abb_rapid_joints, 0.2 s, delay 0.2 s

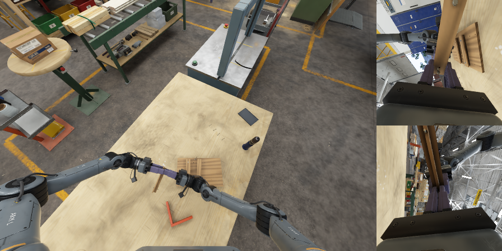R joints 10 17 -78 70 15 45 88, 299 129 162, 32 92 23, -46 -6 89, 6. L joints 45 53 -100 84 -20 57 82, 307 152 168, -22 -95 -20, 46 8 -88, 28. Torso joints 579. Base. Head 0 64. Camera 222 0 930, 44 0 -90, 0 -100 0
T_ROB_R: MoveAbsJ [10.2,17.3,-78.3,69.9,15.1,45.5,88.0], vmax, fine, tool0;
T_ROB_R: g_MoveTo 5.6;
T_ROB_L: MoveAbsJ [44.6,53.4,-100.3,84.0,-20.4,56.5,82.0], vmax, fine, tool0;
T_ROB_L: g_MoveTo 27.7;
Set_torso [578.5];
Set_base [0.0,0.0,0.0];
Set_head [0.1,64.1];

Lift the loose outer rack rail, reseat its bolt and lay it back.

T_ROB_R: MoveAbsJ [10.5,16.5,-78.3,69.8,14.9,44.9,88.0], vmax, fine, tool0;
T_ROB_R: g_MoveTo 6.7;
T_ROB_L: MoveAbsJ [44.3,52.8,-100.2,84.5,-20.3,56.0,82.2], vmax, fine, tool0;
T_ROB_L: g_MoveTo 0.0;
Set_base [0.1,0.1,0.0];
Set_head [0.2,64.1];
